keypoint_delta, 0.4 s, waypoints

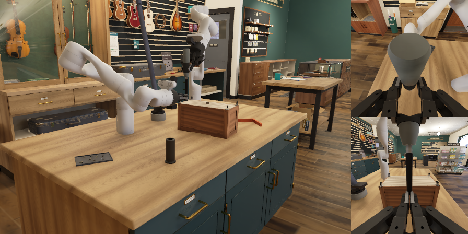R 43 229 1326, 57 11 82, 82 0 -57, 2. L 59 87 1352, -40 65 -65, -85 1 53, 30. Camera 464, 0 24 97, 100 -1 0

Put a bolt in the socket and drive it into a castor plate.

R501499500504498497496498503 L500506500526500484474500516
